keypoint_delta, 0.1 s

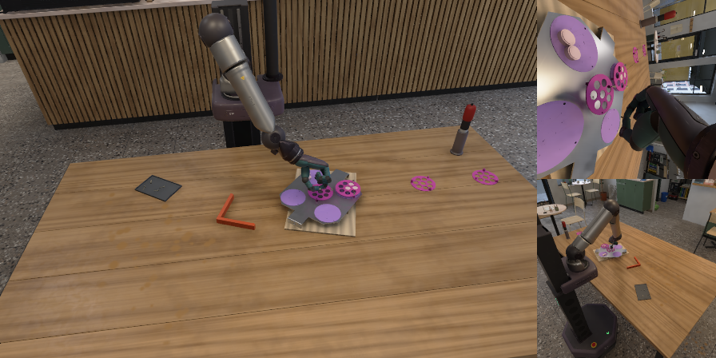R 135 795 920, 23 80 -55, 93 0 38, 0, tips 17 38 106, 19 51 108, 6 44 72, -10 40 64, -22 39 57. Base. Camera 877, -3 62 78, 100 4 0

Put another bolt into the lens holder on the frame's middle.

R494517516510479476510479476t499501500i500499500m500499499r500500500l501500499
